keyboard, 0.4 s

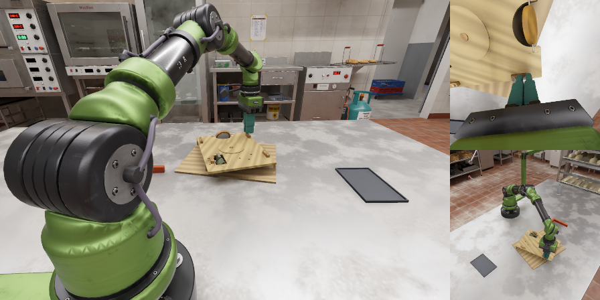R 83 254 715, 0 100 0, -29 0 96, 6. Camera 314, -1 43 90, 100 1 0

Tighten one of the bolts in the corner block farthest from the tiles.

> a1 r1 s3 e24 z14
